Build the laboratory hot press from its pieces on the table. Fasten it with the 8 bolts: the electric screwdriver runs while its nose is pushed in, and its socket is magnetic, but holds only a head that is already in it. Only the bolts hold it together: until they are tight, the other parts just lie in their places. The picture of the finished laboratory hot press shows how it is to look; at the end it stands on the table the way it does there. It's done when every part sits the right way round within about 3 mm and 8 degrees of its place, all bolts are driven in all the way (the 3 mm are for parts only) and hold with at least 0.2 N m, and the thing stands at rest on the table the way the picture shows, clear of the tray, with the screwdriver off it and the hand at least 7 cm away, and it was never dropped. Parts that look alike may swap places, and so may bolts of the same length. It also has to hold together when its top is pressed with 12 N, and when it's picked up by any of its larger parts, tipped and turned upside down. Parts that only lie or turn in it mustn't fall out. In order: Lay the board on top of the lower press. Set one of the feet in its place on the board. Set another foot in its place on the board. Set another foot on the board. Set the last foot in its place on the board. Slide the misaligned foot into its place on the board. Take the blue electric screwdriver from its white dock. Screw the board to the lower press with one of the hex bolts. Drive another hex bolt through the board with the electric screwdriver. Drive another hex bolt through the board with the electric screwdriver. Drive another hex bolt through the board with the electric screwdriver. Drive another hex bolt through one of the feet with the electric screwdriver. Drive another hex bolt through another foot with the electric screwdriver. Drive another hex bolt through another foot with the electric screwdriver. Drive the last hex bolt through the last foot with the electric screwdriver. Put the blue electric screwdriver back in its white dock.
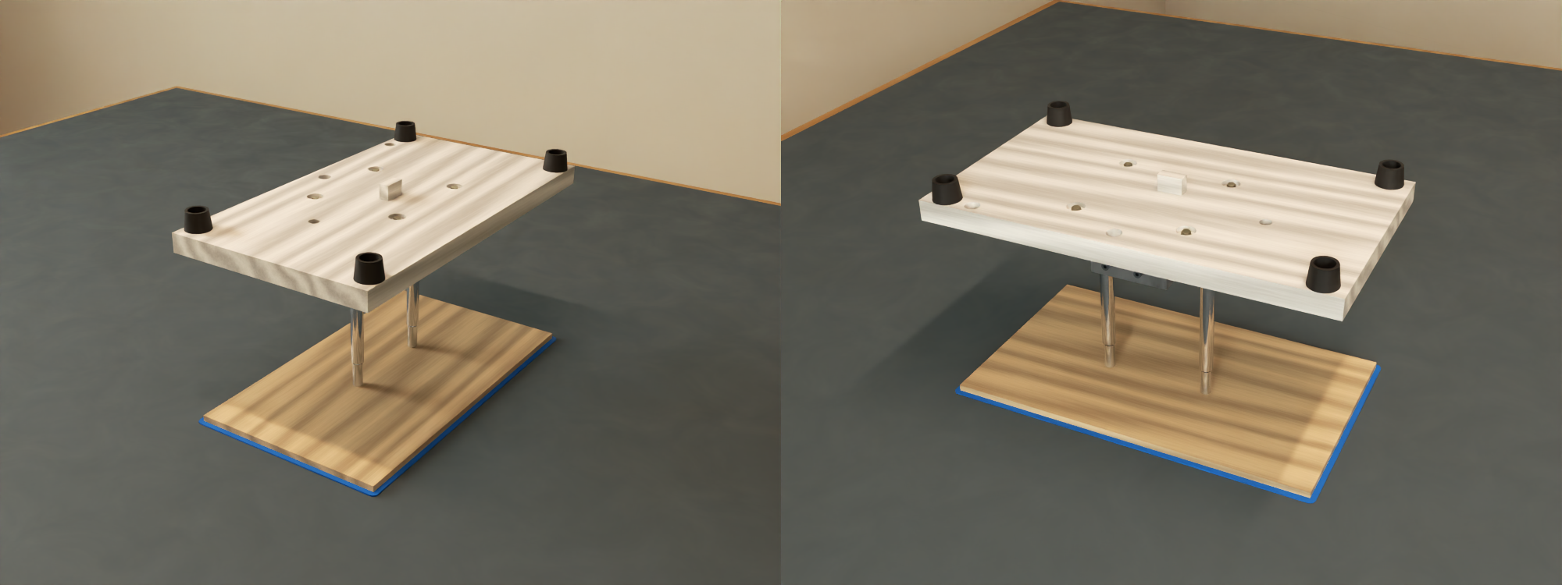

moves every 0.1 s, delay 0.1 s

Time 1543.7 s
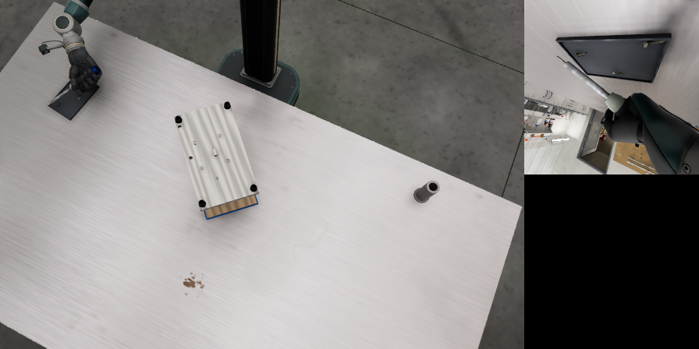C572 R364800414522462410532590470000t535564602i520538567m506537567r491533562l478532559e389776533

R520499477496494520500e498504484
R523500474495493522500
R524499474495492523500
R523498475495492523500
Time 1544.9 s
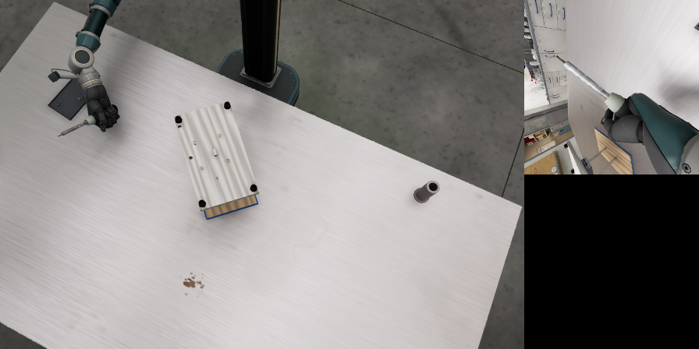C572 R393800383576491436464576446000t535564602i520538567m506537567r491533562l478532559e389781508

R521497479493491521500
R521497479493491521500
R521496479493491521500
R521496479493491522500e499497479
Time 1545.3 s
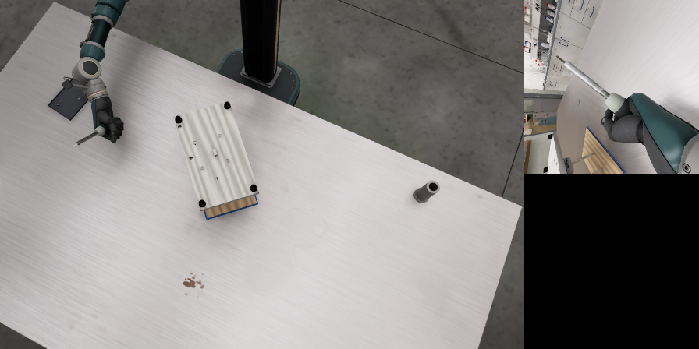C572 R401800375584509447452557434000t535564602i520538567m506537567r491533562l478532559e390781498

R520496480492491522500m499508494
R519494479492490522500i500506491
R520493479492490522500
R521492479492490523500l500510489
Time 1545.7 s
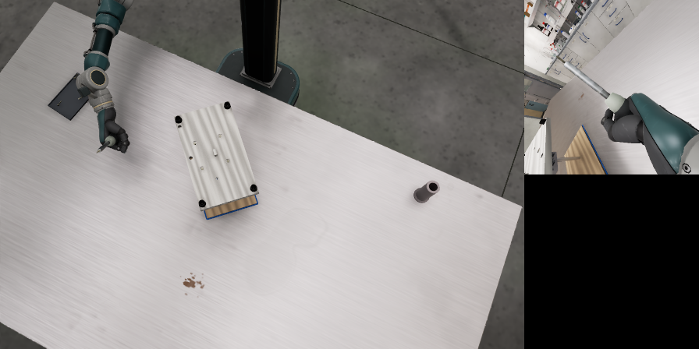C572 R409799366585530457449533421000t535564602i520538567m505537567r490533562l478532559e391780489

R521491479491490524500
R520490479490489524500
R520489478490489525500
R520488477490489526500
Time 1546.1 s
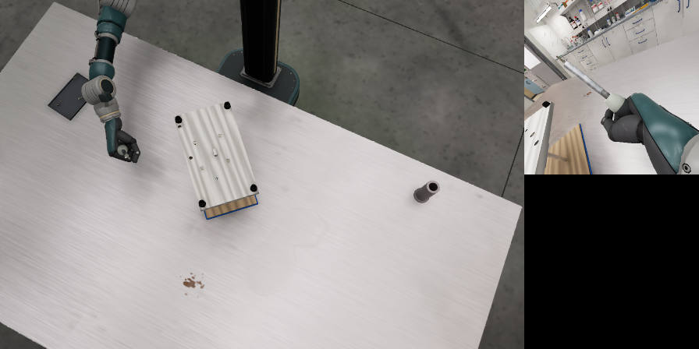C572 R417797357577553465456505411000t535564602i520538567m505537567r490533562l478532559e392777479

R519485476489488527500m500507493
R519484476488488528500
R519480474487487531500
R520477473486486533500
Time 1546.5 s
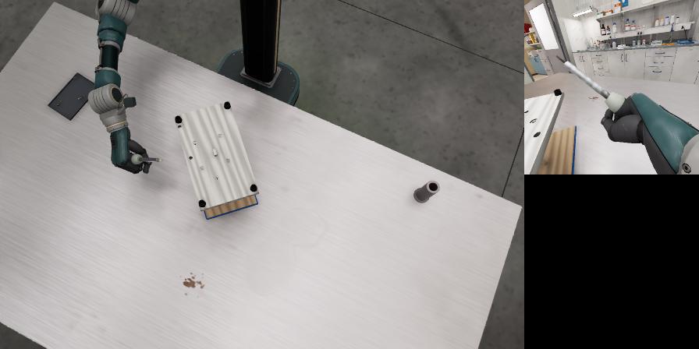C572 R423792346557575466477475406000t535564602i520538567m505537567r490533562l478532559e393772468

R519474473485486535500
R518472474485486535500
R519469474484486536500
R519468474484486536500
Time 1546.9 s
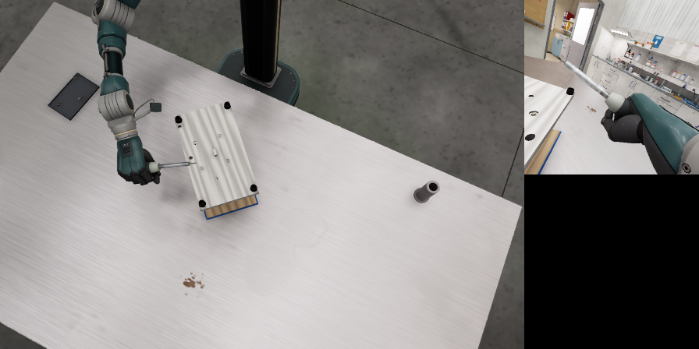C572 R429781334522587457515453413000t535564602i520538567m505537567r490533562l478532559e395763455

R521467475484486536500m501508493e506471473
R522465475484486535500
R522462477484487536500r500508493
R522460480484488536500
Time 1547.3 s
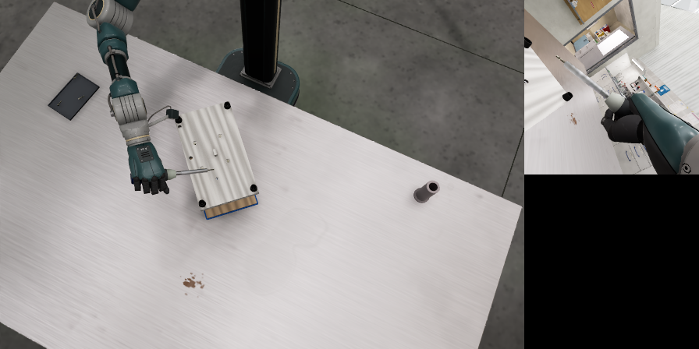C572 R436767323488578439557455431000t535564602i520538567m506537567r491533562l478532559e398751445

R523459482483488536500
R523460483483488535500
R523465485483488535500m499508494
R523473487484489535500
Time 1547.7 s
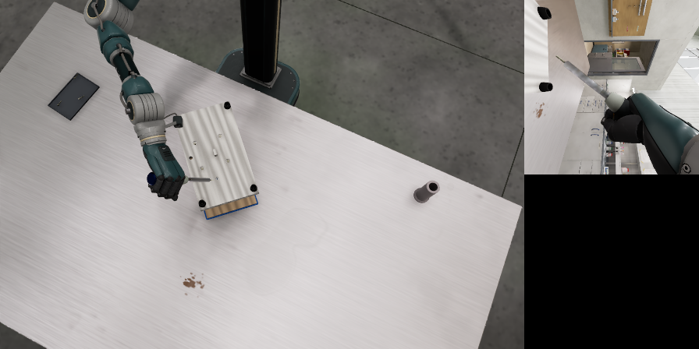C572 R444750314467548419585478452000t535564602i520538567m506537567r491533562l478532559e402739437

R522484489485491531500
R520493492487492526500
R517500495490494521500r499508493
R513502497493496515500
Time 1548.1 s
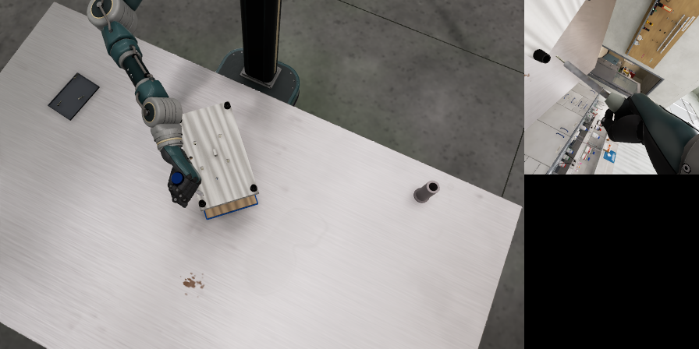C572 R451745309464517408593507464000t535564602i520538567m505537567r491533562l478532559e407736434

R510502499496497508500
Rm500507493
R501500501500500500500l499510489
Ri501506490
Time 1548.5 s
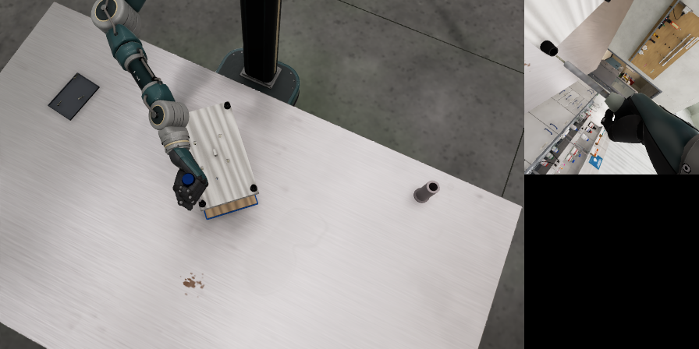C572 R454745309465511407593513466000t535564602i520538567m505537567r491533562l478532559e409737433

hold
R502499502
hold
hold
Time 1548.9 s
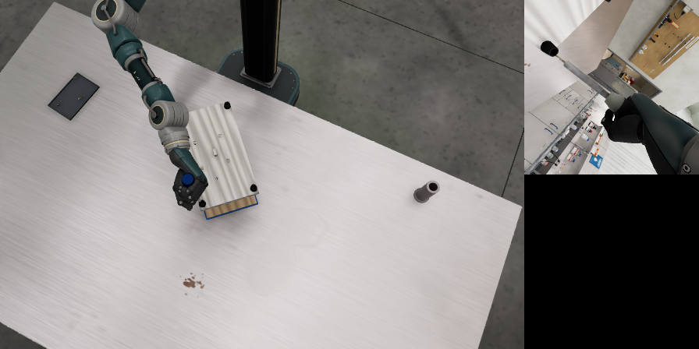C572 R454745309465511407593513466000t535564602i520538567m505537567r491533562l478532559e409737433

hold
hold
R501499501r498508493
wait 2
Ri500507491
hold
Rl500510489
Rr500508492
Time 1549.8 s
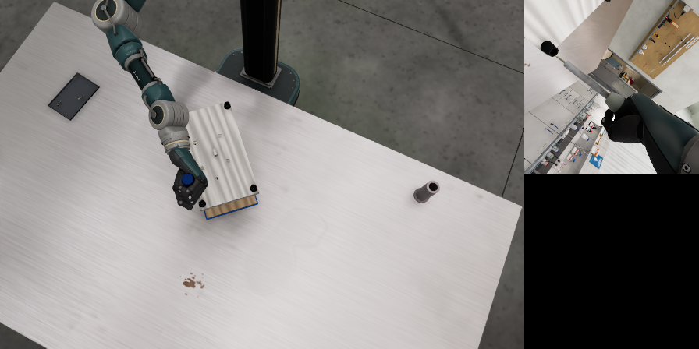C572 R454745309465511407593513466000t535564602i520538567m506537567r491533562l478532559e409737433

Rm500508494
hold
hold
hold
hold
Rr499508493
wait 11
Rm499507493
hold
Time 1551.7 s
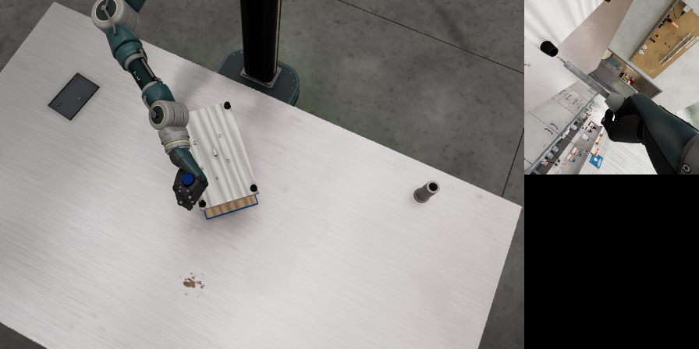C572 R454745309465511407593513466000t535564602i520538567m505537567r491533562l478532559e409737433

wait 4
Rm500508493
hold
Ri501506491
hold
hold
hold
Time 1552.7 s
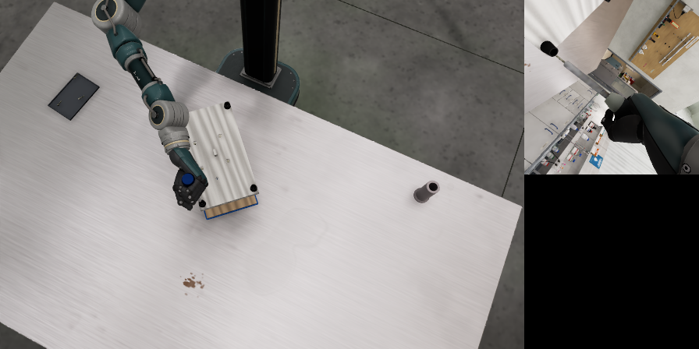C572 R454745309465511407593513466000t535564602i520538567m505537567r491533562l478532559e409737433

Rl499510490
hold
hold
Rm500508494
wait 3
Rl500510489
hold
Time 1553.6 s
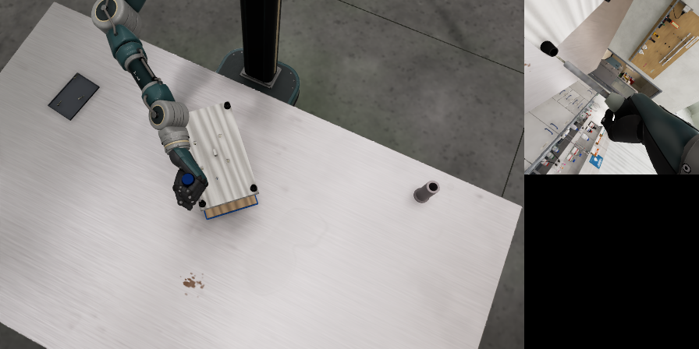C572 R454745309465511407593513466000t535564602i520538567m505537567r491533562l478532559e409737433

hold
hold
hold
Rm500507493
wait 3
Ri500506491
hold
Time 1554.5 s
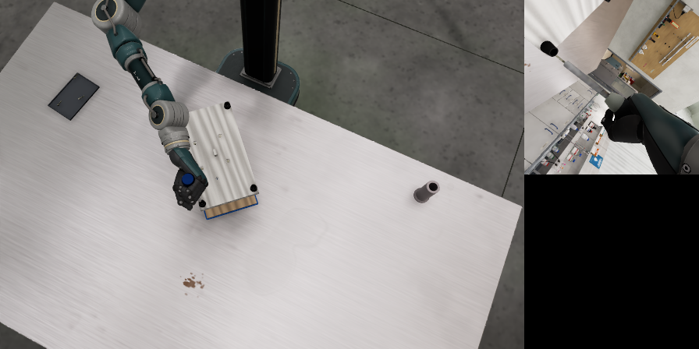C572 R454745309465511407593513466000t535564602i520538567m506537567r491533562l478532559e409737433

hold
Rl499510489
hold
hold
hold
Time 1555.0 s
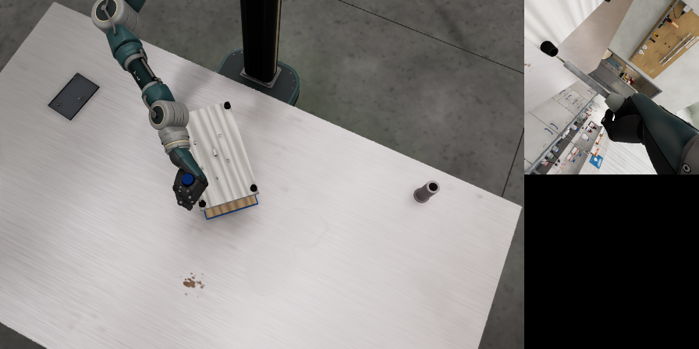C572 R454745309465511407593513466000t535564602i520538567m506537567r491533562l478532559e409737433

hold
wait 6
Rl500510489
hold
hold
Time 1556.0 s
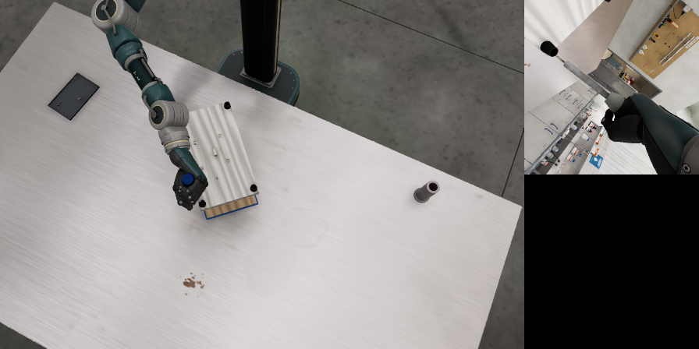C572 R454745309465511407593513466000t535564602i520538567m506537567r491533562l478532559e409737433

hold
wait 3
R502500502500500500500m500508494
R502501502499500499500
R502503502
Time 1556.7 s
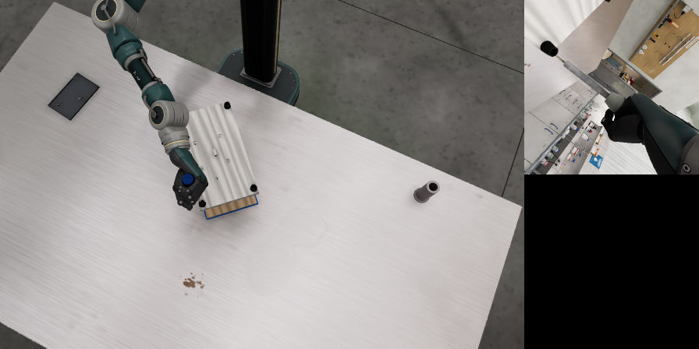C572 R454745309465511407593513466000t535564602i520538567m506537567r491533562l478532559e409738433

R503503501
R503503501
R503504501
R502504501500500500500
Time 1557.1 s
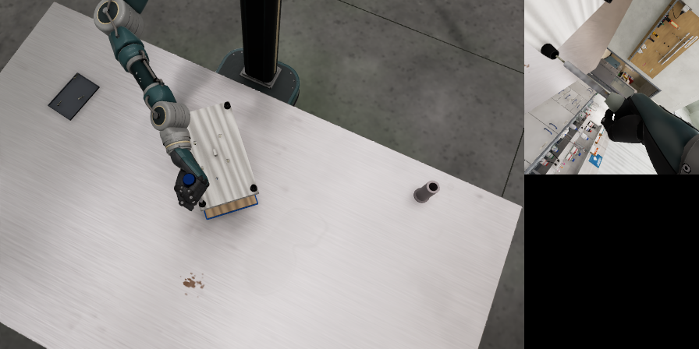C572 R454747309465510407593512466000t535564602i520538567m506537567r491533562l478532559e409740433

R501503501
hold
R501500501
hold
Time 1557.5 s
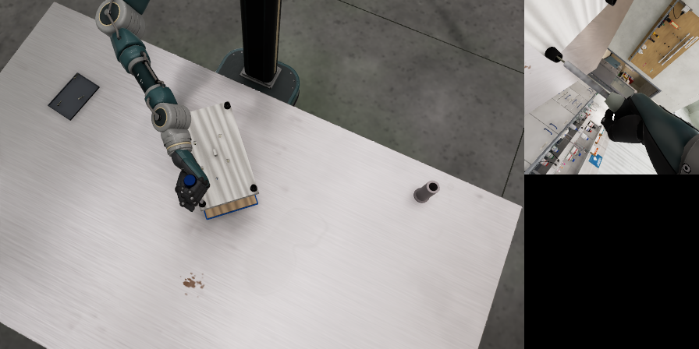C572 R454748309465510407593511466000t535564602i520538567m506537567r491533562l478532559e410741434

hold
Rm500507493
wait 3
Rl499510489
hold
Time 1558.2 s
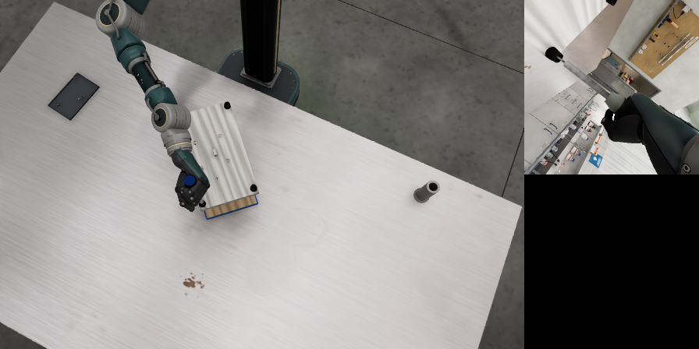C572 R454748309465510407593512466000t535564602i520538567m506537567r491533562l478532559e410741434

hold
hold
hold
hold
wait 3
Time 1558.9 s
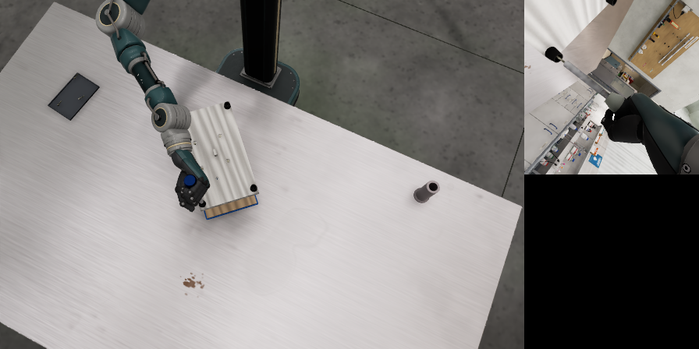C572 R454748309465510407593512466000t535564602i520538567m506537567r491533562l478532559e410741434

hold
Rm499508494l500510489
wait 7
Rm500507493
Ri501506491
hold
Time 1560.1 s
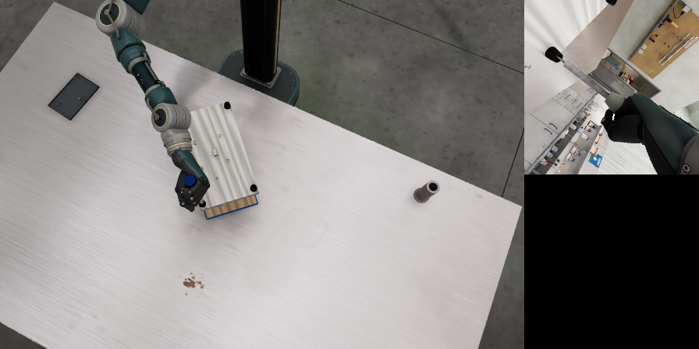C572 R454748309465510407593512466000t535564602i520538567m505537567r491533562l478532559e410741434

hold
hold
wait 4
Rm500508494
hold
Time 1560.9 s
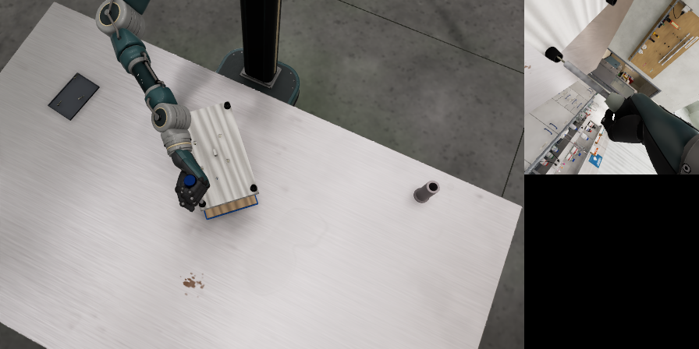C572 R454748309465510407593512466000t535564602i520538567m505537567r491533562l478532559e410741434

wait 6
Ri500507491
hold
Rm500507493
hold
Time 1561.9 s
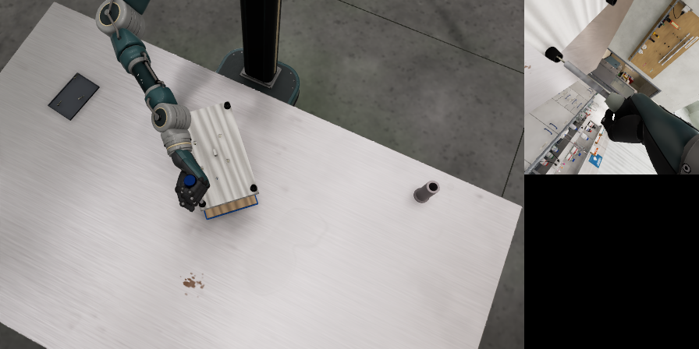C572 R454748309465510407593512466000t535564602i520538567m506537567r491533562l478532559e410741434

R501500502
hold
Rr499509493
hold
R501500501
R501501501
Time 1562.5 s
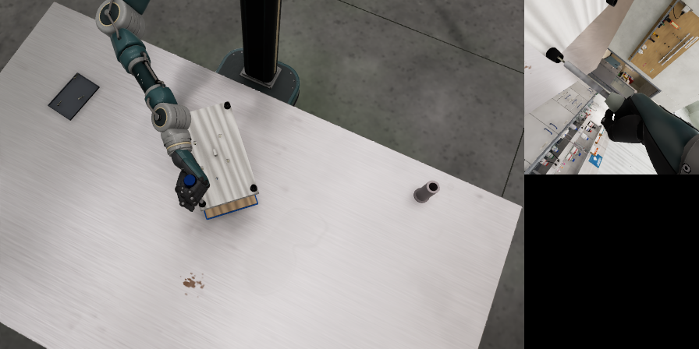C572 R454749309465510407593511466000t535564602i520538567m506537567r491533562l478532559e410741434

hold
R501501502
R501501502
R501502501
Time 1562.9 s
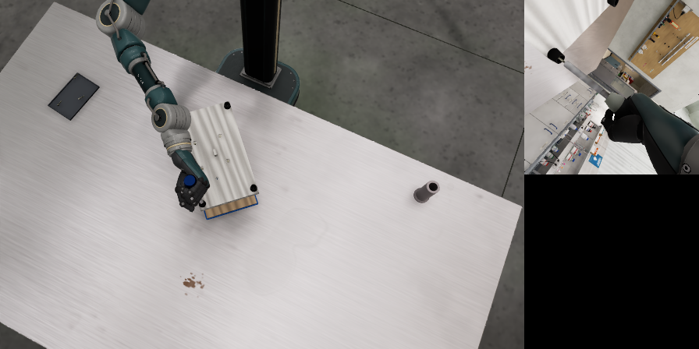C572 R454749309465510407593512466000t535564602i520538567m506537567r491533563l478532559e410742434

hold
R502502501
R501502502
R501503502
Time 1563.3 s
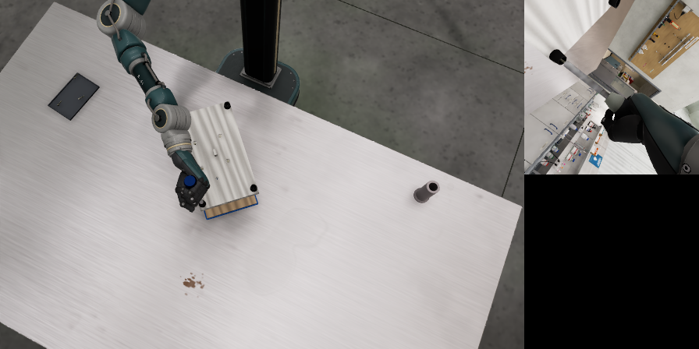C572 R454750309465510407593512466000t535564602i520538567m506537567r491533563l478532559e410743434

R501502501
R501502501
R501502501r499508493
Rm500508494
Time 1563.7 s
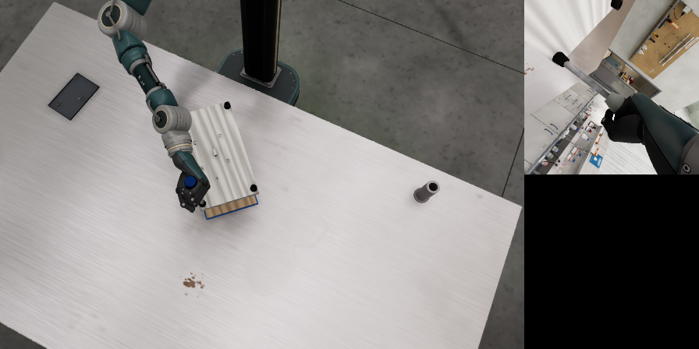C572 R454752309465510407593511466000t535564602i520538567m506537567r491533563l478532559e410744434

Rl499510490
R501500501
Ri501506490
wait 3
Rr499508492
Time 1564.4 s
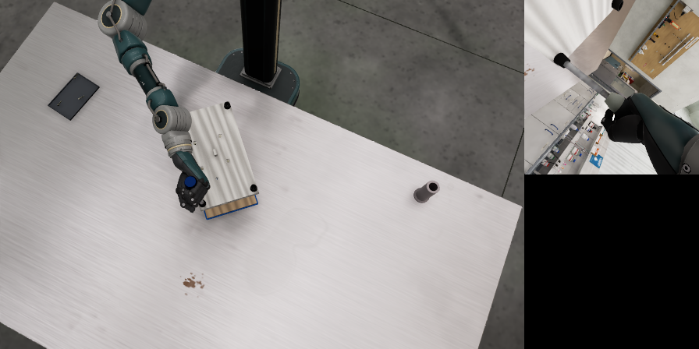C572 R454752309465510407593511466000t535564602i520538567m506537567r491533562l478532559e410744434

Rm500507493
Rl500510489
hold
hold
hold
hold
Rl499510489
hold
hold
hold
hold
hold
Ri500507491
hold
hold
Rl500510489
hold
hold
hold
Rm499508494
Rr499508493
hold
hold
hold
hold
hold
Rm500508493
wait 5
Rm500508493
hold
Ri501506491r500509493
hold
hold
R502500501
hold
R501500502m501508493r499508493
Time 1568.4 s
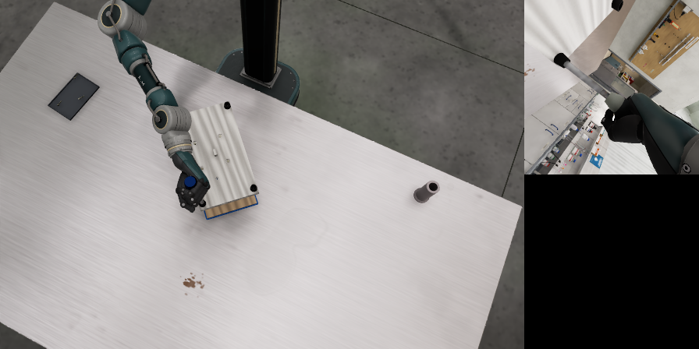C572 R454752309465510407593511466000t535564602i520538567m505537567r491533562l478532559e410743434

hold
R500500501
R500500501
R500500500
R500500499m499508493
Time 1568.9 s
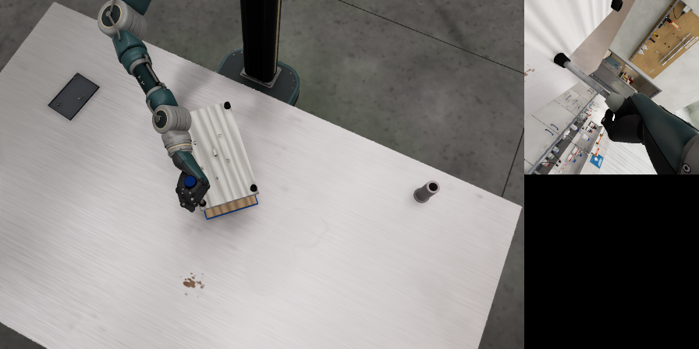C572 R454752309465510407593511466000t535564602i520538567m506537567r491533562l478532559e410743434

hold
R502500500
hold
R503499501
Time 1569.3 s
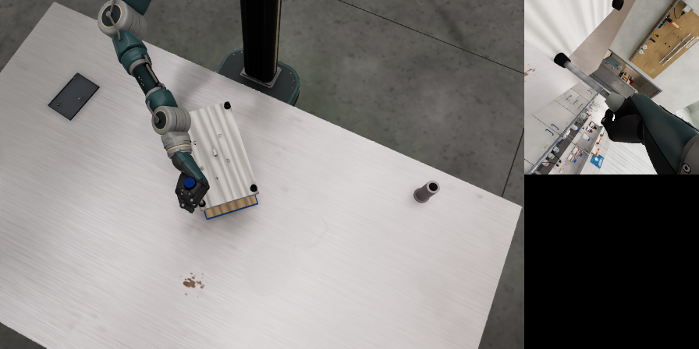C572 R454752309465511407593511466000t535564602i520538567m505537567r491533562l478532559e410743434

R503500501
R502500502
Rr499508492
hold
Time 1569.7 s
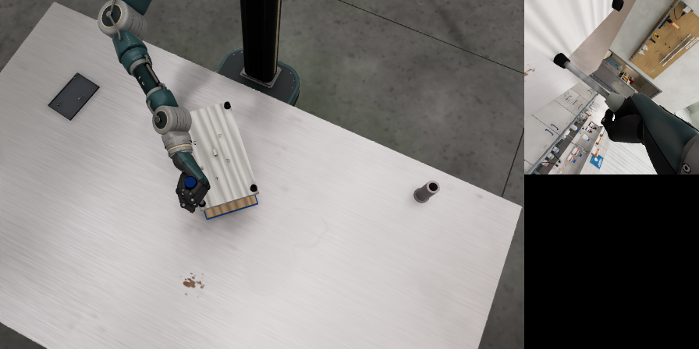C572 R454752309465510407593512466000t535564602i520538567m505537567r491533562l478532559e410743434

R501500501
hold
hold
Ri500506491
Rl499510490
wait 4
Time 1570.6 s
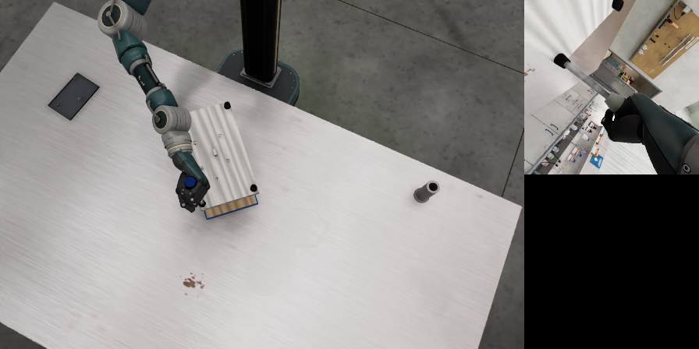C572 R454752309465510407593511466000t535564602i520538567m505537567r491533562l478532559e410743434

R501502501
R501503501
R501504501499500501500l500510489
hold
R501504501r499508493
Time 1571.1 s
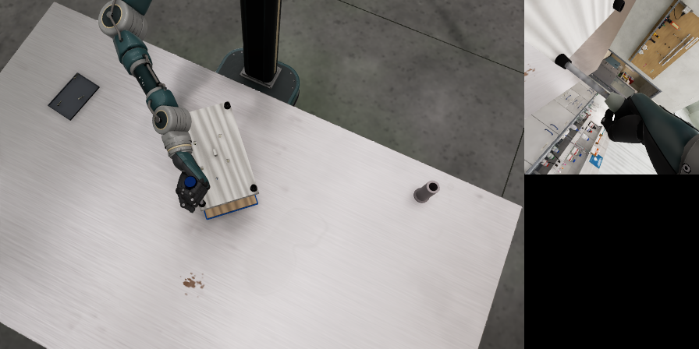C572 R454753309465510407593512466000t535564602i520538567m505537567r491533562l478532559e410744434

R501504500
R501505500499500501500
hold
hold
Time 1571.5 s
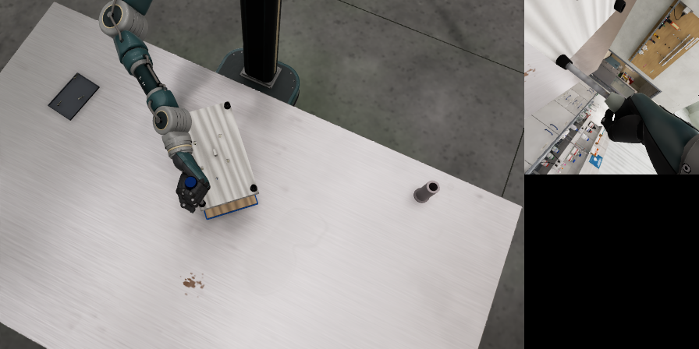C572 R454753309465509407593512466000t535564602i520538567m505537567r491533562l478532559e411744434

hold
R501504501
R501504501
hold
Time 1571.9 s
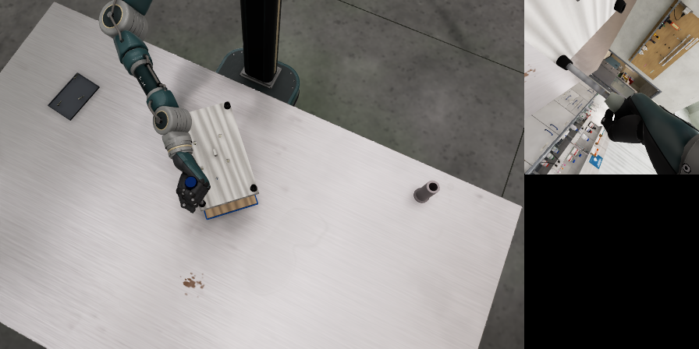C572 R454753309465510407593512466000t535564602i520538567m505537567r491533562l478532559e411744434

hold
R501504501
R501505501
hold
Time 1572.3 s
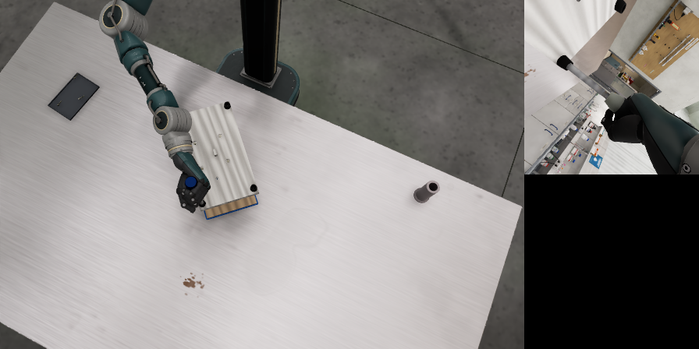C572 R454753309465509407593512466000t535564602i520538567m505537567r491533562l478532559e411745434

hold
Rm501508494
hold
R501505500
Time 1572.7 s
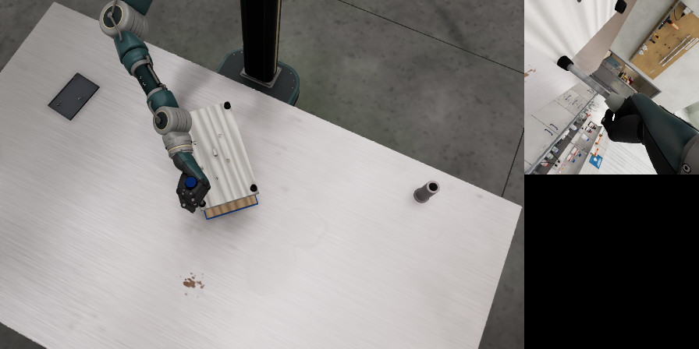C572 R454754309465509407593512466000t535564602i520538567m506537567r491533562l478532559e411745434

hold
hold
hold
Rm499507493
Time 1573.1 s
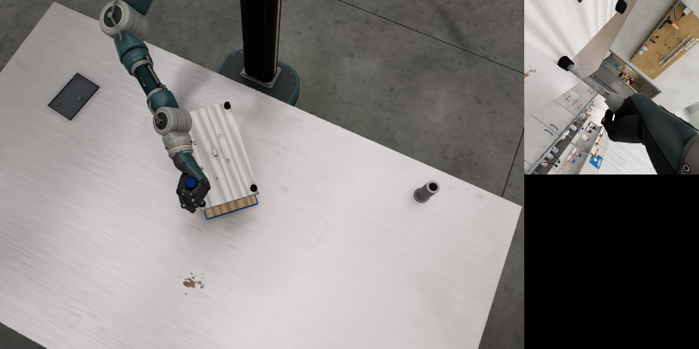C572 R454754309465510407593512466000t535564602i520538567m506537567r491533562l478532559e411745434

hold
hold
R501505501
hold
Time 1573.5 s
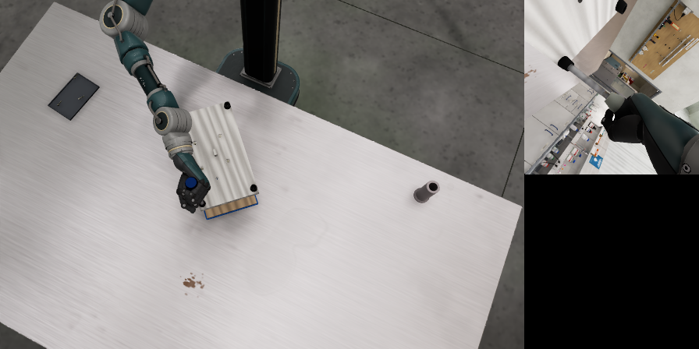C572 R454754309465510407593512466000t535564602i520538567m505537567r491533562l478532559e411745434

hold
Ri501506491
hold
hold
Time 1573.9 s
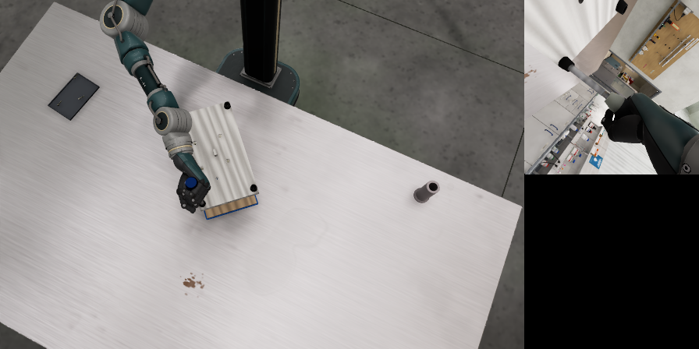C572 R454754309465510407593512466000t535564602i520538567m505537567r491533562l478532559e411745434

hold
R500505501
hold
hold
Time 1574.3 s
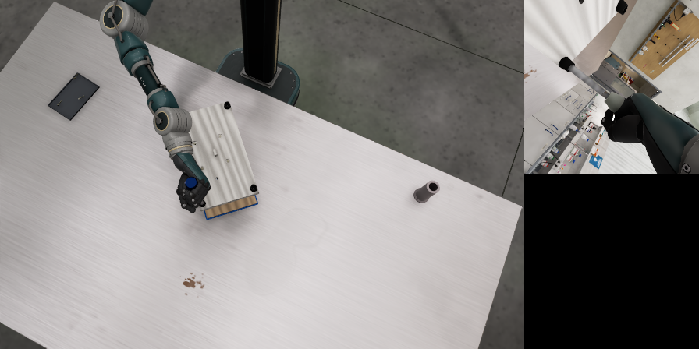C572 R454754309465510407593512466000t535564602i520538567m505537567r491533562l478532559e411745434

hold
hold
R501505500m501508494
hold
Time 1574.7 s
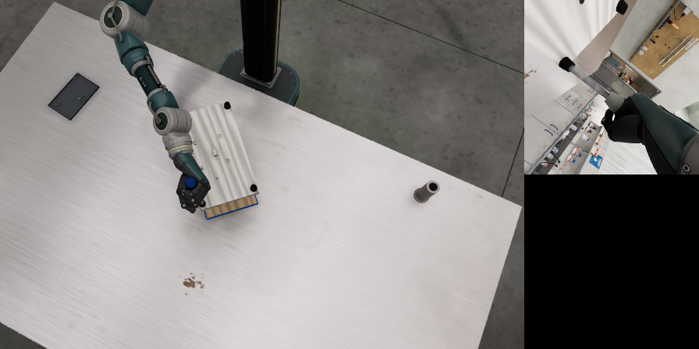C572 R454754309465510407593511466000t535564602i520538567m505537567r491533562l478532559e411745434

R501505501
hold
hold
hold
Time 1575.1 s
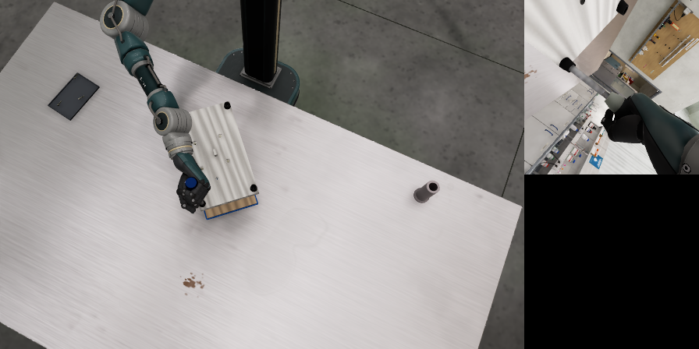C572 R454755309465510407593512466000t535564602i520538567m506537567r491533562l478532559e411745434

Rm499508493
R501505501
hold
hold
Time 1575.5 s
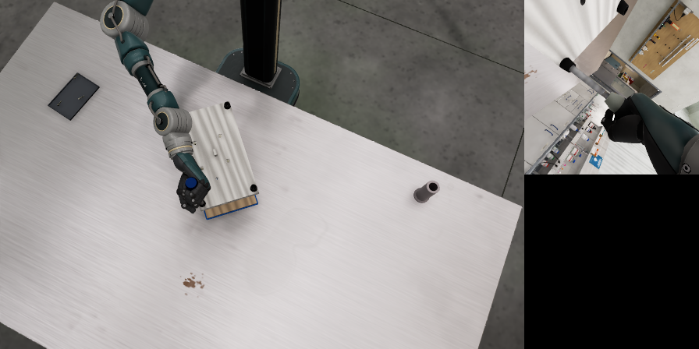C572 R454755309465509407593512466000t535564602i520538567m505537567r490534563l478532559e411745434

hold
hold
hold
Ri500506490
